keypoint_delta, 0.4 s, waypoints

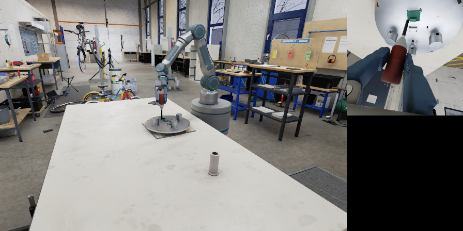R -59 352 1304, 9 77 -63, 99 0 14, 37. Base. Camera 530, 0 33 94, 100 -1 0

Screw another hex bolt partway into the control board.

R500502500509500501491500498 B500500500
